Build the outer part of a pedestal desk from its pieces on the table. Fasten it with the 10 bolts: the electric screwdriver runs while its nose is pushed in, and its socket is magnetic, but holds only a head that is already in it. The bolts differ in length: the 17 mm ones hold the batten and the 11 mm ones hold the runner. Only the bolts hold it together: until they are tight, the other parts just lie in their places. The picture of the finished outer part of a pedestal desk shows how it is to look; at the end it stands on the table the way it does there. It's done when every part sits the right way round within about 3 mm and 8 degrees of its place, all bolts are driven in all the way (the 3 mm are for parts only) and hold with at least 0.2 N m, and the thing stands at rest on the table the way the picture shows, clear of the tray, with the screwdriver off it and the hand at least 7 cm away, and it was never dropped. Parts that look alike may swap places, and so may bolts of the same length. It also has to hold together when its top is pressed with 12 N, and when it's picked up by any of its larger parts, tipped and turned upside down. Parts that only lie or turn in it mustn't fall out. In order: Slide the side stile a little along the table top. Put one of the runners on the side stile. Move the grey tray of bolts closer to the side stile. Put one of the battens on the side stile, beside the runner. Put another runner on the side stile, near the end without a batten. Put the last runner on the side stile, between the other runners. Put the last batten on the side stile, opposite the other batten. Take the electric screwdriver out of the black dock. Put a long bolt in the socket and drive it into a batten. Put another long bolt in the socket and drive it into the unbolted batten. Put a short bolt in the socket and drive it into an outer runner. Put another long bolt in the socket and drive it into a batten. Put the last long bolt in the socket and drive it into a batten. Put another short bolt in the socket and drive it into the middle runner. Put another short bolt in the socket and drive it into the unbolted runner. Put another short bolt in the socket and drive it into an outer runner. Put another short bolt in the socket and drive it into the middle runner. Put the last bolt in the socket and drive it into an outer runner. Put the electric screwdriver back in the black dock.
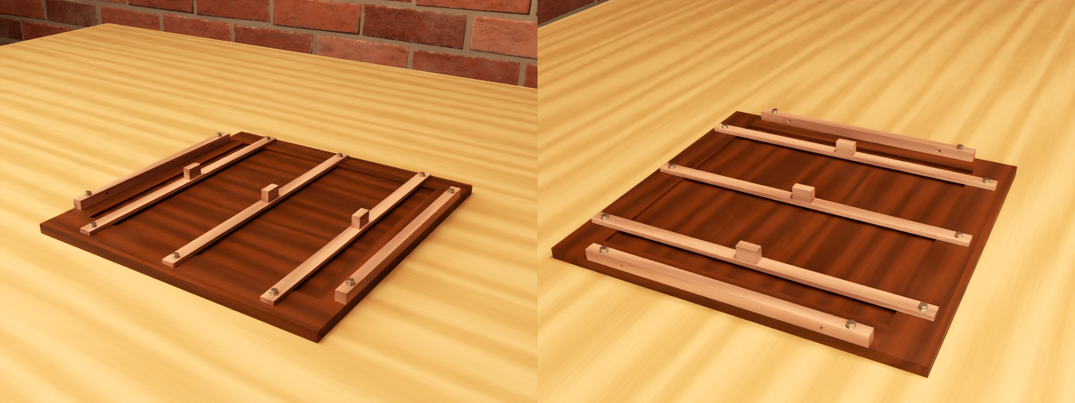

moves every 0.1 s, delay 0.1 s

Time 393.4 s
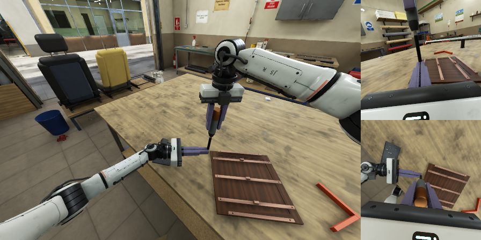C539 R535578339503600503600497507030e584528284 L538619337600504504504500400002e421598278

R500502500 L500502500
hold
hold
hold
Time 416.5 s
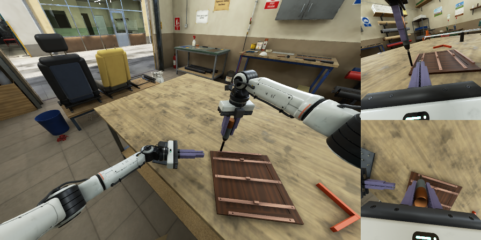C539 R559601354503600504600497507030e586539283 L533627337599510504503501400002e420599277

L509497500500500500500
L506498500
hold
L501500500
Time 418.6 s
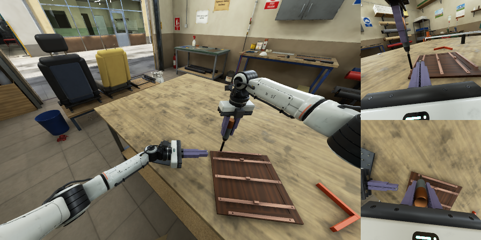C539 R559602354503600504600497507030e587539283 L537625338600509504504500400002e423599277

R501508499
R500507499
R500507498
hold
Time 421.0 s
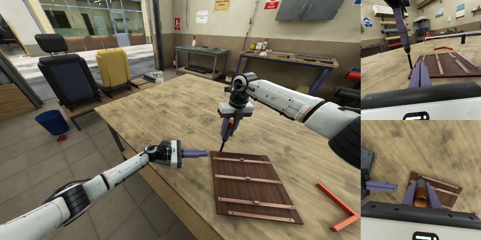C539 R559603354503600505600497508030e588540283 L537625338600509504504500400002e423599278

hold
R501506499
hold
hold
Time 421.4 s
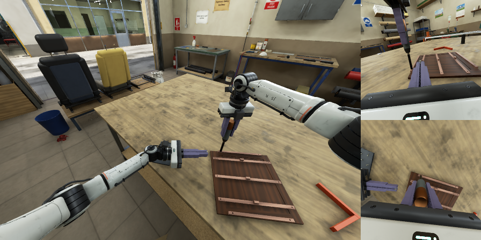C539 R559603354502600505600497507030e588540283 L537625338600509504504500400002e423599278

R500507498
hold
hold
hold
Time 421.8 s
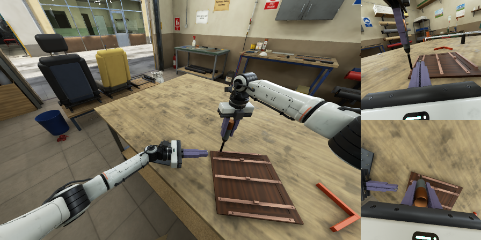C539 R559603354503600505600497507030e588540283 L537625338600509504504500400002e423599278

hold
hold
R501506499
R500503499500500500500
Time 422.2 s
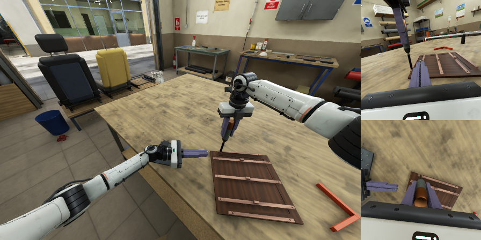C539 R559603354503600505600497507030e588540283 L537625338600509504504500400002e423599278

R500500499
R500499500
R499499499500500499500
R495500497502500495500
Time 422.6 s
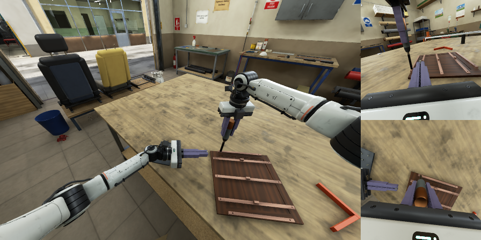C539 R559602354503600505600497507030e588540283 L537625338600509504504500400002e422599277

R491501494504500492500
R489501493506500491500
R489502492507501490500
R488503492506501489500
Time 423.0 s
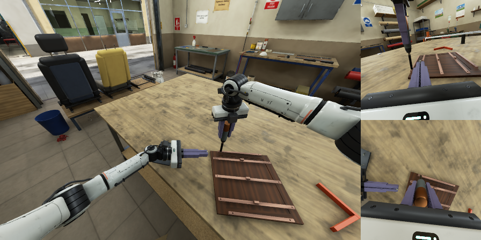C539 R554602351516598513598484506030e589538282 L537625338600509504504500400002e422599277

R488503492506500489500
R488504492506500489500
R489504492506500489500
R491503493505500491500
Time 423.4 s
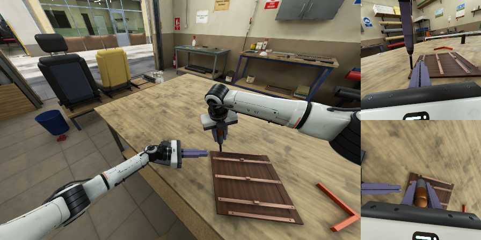C539 R548604347532592524594466503030e586537284 L537625338600509504504500400002e422599277

R493502495503500493500
R496499497502500496500
R498495498501500497500
R499490500
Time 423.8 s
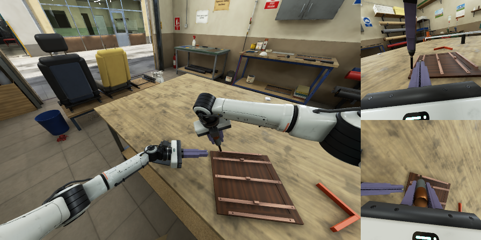C539 R545605345540587529591458501030e582537285 L537625338600509504504500400002e422599277

R499487500
R499484499
R497480498499500502500
R492474496496501507500
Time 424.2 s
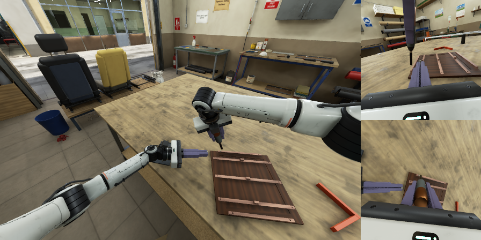C539 R545599344541587529590457501030e581535285 L537625338600509504504500400002e422599277

R487469492492501513500
R483464489488500519500
R480464488486500521500
R481469489488500519500
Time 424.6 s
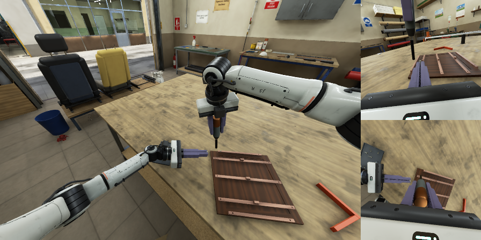C539 R539584341519597515598480505030e584530284 L537625338600509504504500400002e422599277

R485479491491500514500
R493494495
R497503499499500502500
R499504501
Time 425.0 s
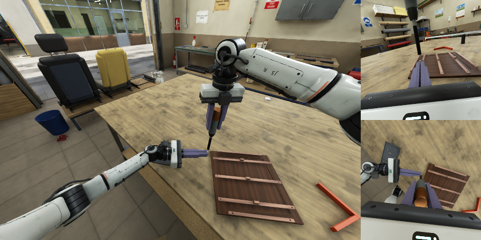C539 R535578338503600504600497506030e584528284 L537625338600509504504500400002e422599277

R500500501500500500500
hold
hold
hold
hold
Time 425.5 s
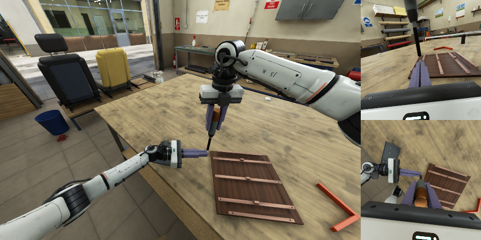C539 R535578339502600504600497506030e584529284 L537625338600509504504500400002e422599277

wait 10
L500499499
L500497499
L500496499
L500495500
L500494500
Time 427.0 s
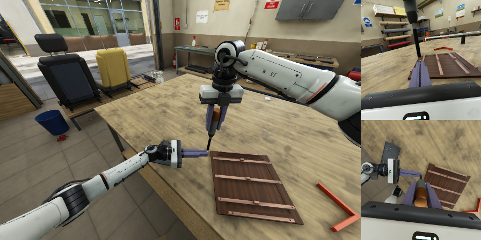C539 R535578339502600504600497506030e584529284 L537624337600509504504500400002e422599277

L500494500
L500495500
L500496500
L500496500
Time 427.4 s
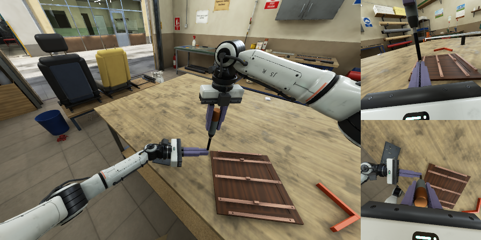C539 R535578339502600504600497506030e584529284 L538622337600509504504500400002e421598278

L500496500
L500496500
L500496500
L500496500
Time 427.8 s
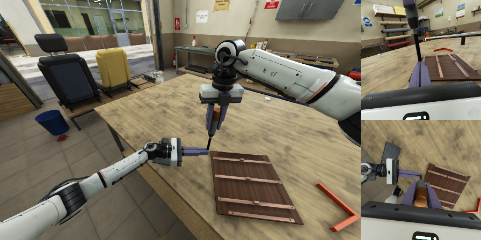C539 R535578339502600504600497506030e584529284 L537621337599510504504499400002e420598278

L500495500
hold
L500496499
L500496499500500498500
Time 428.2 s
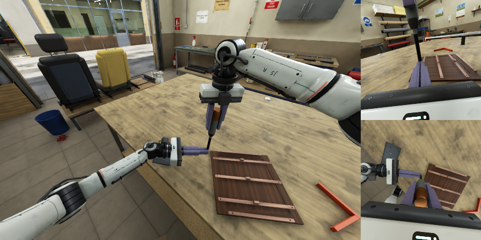C539 R535578339502600504600497506030e584529284 L537620337599510504504500400002e420597278

L501496500500500497500
L501496500500500496500
L501495500500500495500
L501496500500500496500
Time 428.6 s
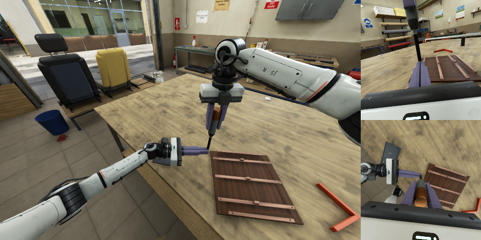C539 R535577339503600504600497506030e584528284 L537620337600508504504499400001e420598278

L501499499500500497500
L500502499
L500502500
L500502500
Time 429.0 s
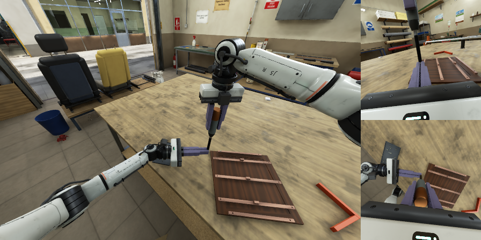C539 R535578339503600503600497507030e584529284 L538619337600504504504499400002e422599277

hold
hold
hold
hold
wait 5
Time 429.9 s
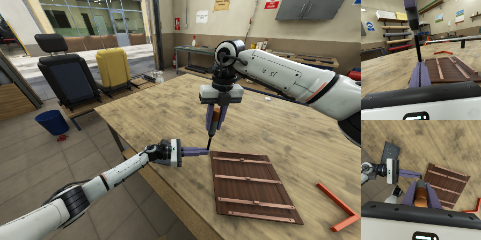C539 R535578339503600503600497506030e584529284 L538620337600504504504499400002e422600276

hold
R500500500
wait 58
L500500500500500500514
L500500500500500500508
hold
hold
hold
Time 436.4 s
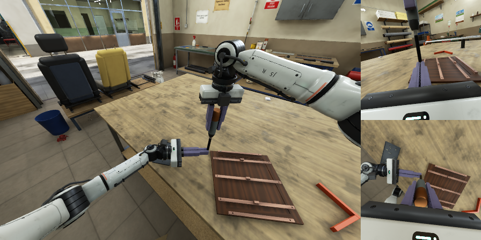C539 R535578339503600503600497506030e584529284 L538620337600504504504499400003e422600276

hold
hold
L494501499
L486503499
L482504499
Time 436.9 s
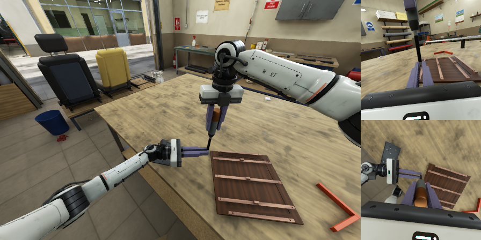C539 R535578339502600504600497506030e584529284 L537620337600504504504499400009e422600276

R500499499 L483503499e488498498
R503501491 L485504502501500505500
R506504480 L486505507502500512500
R509506466e530503488 L483507510502499520500
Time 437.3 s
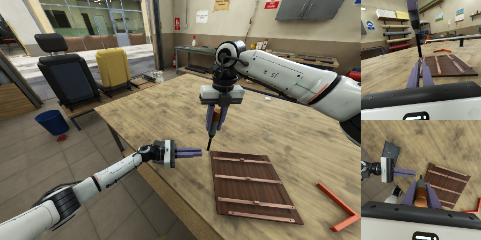C539 R535579337503600504600497506030e586529283 L529622337600507504504500400009e416598275

R512508455 L477509512503499526500
R514509452 L472509514503500529500
R515510452 L471509515503500530500
R516510451 L471509515502500530500
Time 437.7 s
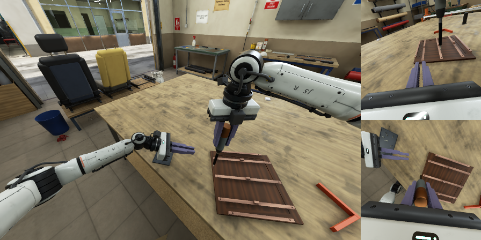C539 R540582322503600505600497506030e601532276 L521626342593537506505505400009e404582285

R516509450 L471508515502500529500
R516509450 L470508514502501530500
R515510452 L469508513501501530500
R513510458 L469507514501501530500
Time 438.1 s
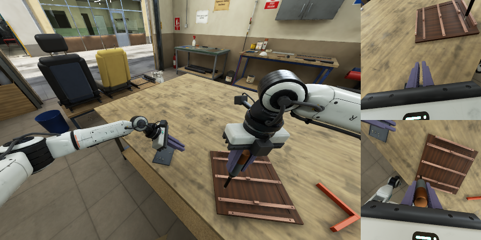C539 R548587297502600505600497506030e615535266 L504631349563577508500510401009e403564296

R510510465 L469506514500502530500
R506510478 L468504514500502530500
R502510491e504502495 L468503513500502530500
R500508499 L468503513499503530500
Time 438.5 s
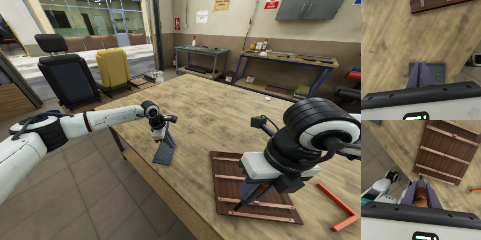C539 R552592282502600504600497506030e622538257 L488633356523597508493510401009e414554304

R501506501 L468503514498503530500
L470504512497502528500
R500500500 L473505509497502526500
L483510505498502517500
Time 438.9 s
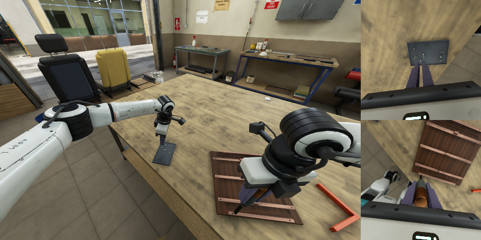C539 R552596282503600503600497506030e622539257 L472634362479598505487502401009e432549310

L495514502
L500512499500501501500
L501505499
hold
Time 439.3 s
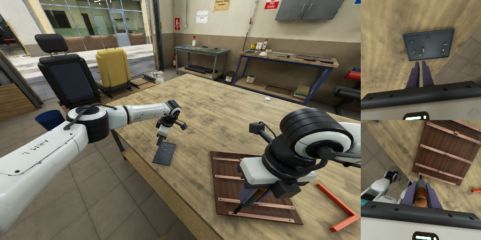C539 R552596282503600504600497506030e622539257 L467638363464593504485499401009e441552310

hold
hold
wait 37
R500500501
R500501502
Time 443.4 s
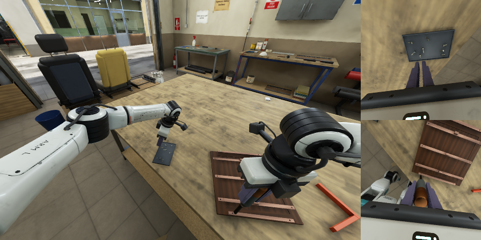C539 R552596282503600504600497506030e622539257 L468638363465593504485499401009e441552310

R499502502
R499502502
R500502501
R501502500
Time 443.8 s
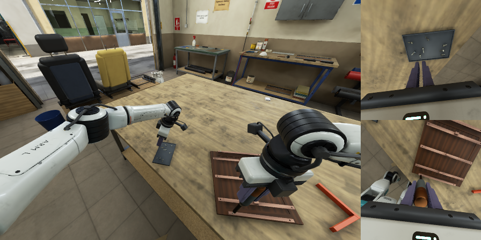C539 R552597283503600504600497506030e622540257 L468638363465593504485499401009e441552310

R501502500 L501505499
R500501500 L502511498500501500500
R500501500 L502512499
R500502500 L501510499500501500500
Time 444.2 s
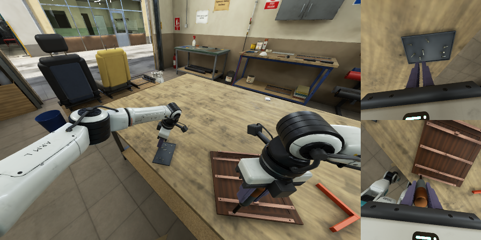C539 R552598283503600504600497506030e622540257 L468641363465593504484499401009e442553310

R500503500 L501507499
R499504500 L501505500
R499504500 L500504500
R500505500 L499504500
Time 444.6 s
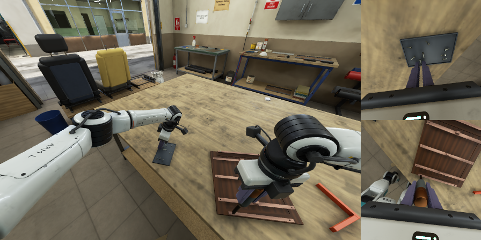C539 R552600283503600503600497506030e622541257 L469644363465593505484499401009e443555309

R500503500
hold
R500501500
L500501500500500500491
hold
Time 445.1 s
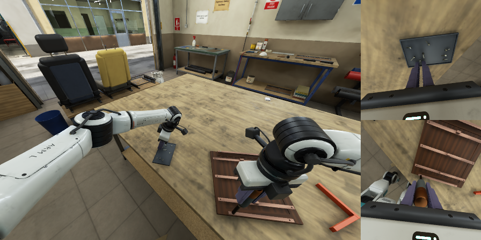C539 R552601283503600504600497506030e622542257 L468644363465593505484499401009e443555309

hold
hold
hold
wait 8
R500502500 L502496495
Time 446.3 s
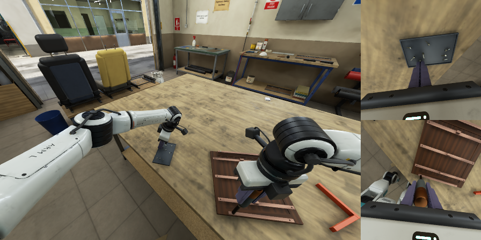C539 R552601283503600504600497506030e622542257 L468644363465593505484499401002e443555309

R500505499 L507488487500501500500
R500506499 L511488481500502500500
R500507499 L513496477499502500500
R500507499 L510505481
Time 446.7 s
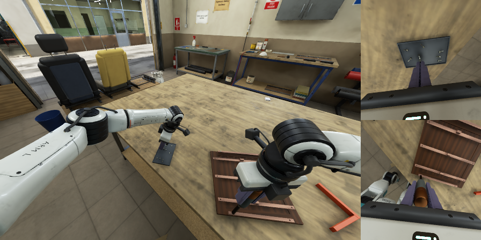C539 R552602283503600504600497506030e622542257 L471641358465594506482500402002e440553310

R500506499 L505509491
L502508498
R500507498 L501506500500500500514
L501503500500500500508
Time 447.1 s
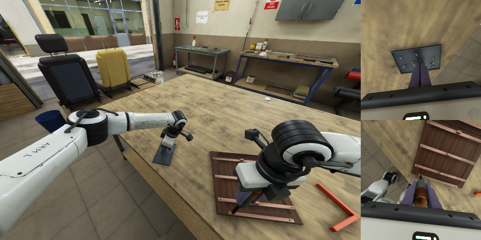C539 R552602283503600504600497506030e622543257 L474644353465594505481498402002e440554310

R501507498
hold
hold
hold
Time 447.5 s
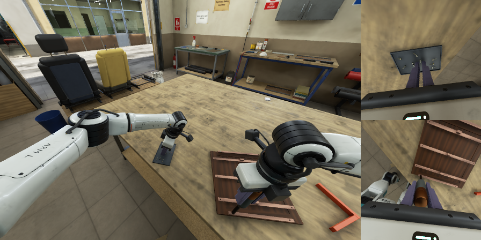C539 R552602283503600504600497506030e623543257 L474644353465594505481499402009e440555309

R501507499
L500500501500500499500
R500506499 L500499501499500496500
L500499501498500492500
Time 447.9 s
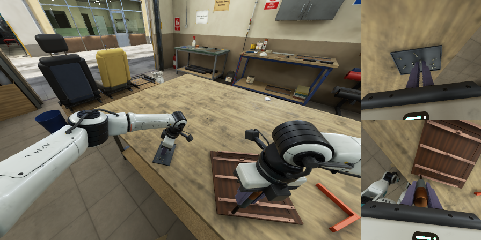C539 R552602283502600504600497506030e623543257 L474644353466594505481499402009e440555309

R500507498 L500499500498500490500
L501500500498500489500
R501507498 L501501500498500489500
L500501500497500489500
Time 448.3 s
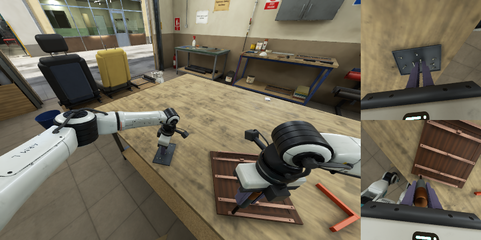C539 R552602283503600504600497506030e622543257 L475644353479598503481499402009e431554309

L500502500497501490500
L501502501498500491500
L500503500499500493500
L499503500499500496500
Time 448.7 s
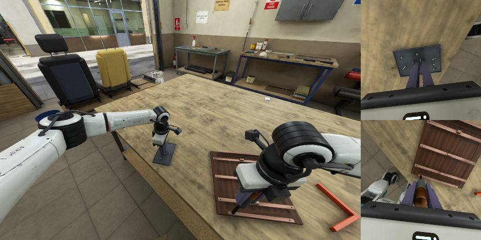C539 R552603283503600504600497506030e623543257 L475645353494600500481498402009e424556307

R501507498 L500502500499500499503
L500501500500500500503
L501501500500500500503
L500501500500500500503
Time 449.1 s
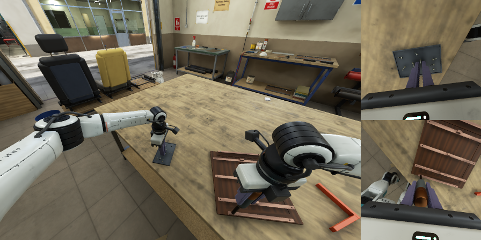C539 R552603283502600505600497506030e623543257 L475646353498600499480499402009e422556306

L500500500500500500495
hold
hold
hold
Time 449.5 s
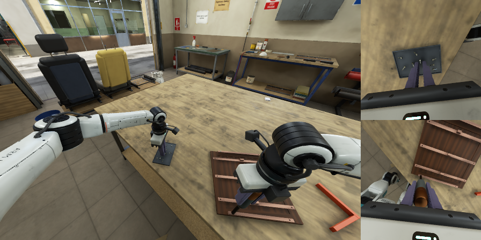C539 R552603283502600505600497506030e623543257 L475646352498600499480499402012e422556306

hold
hold
hold
hold
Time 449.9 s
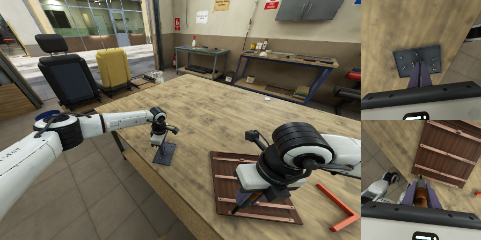C539 R552603283502600505600497506030e623543257 L475646353498600499480499402005e422556306

hold
hold
hold
hold
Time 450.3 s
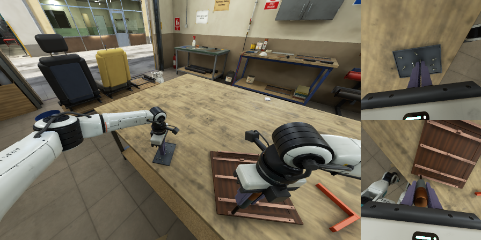C539 R552603283502600505600497506030e623543257 L475646353498600499480499402005e422556306

hold
R500502499
R500497500
R500496500 L501500500
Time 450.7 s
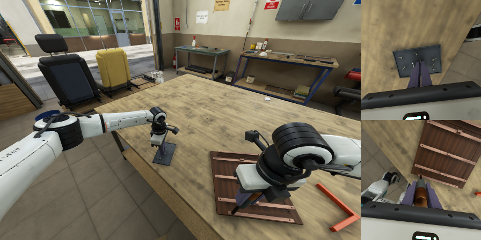C539 R552603283503600504600497506030e623543257 L475646353498600499480499402005e422556306

L502500500
L503500500
L503500499
L503501499
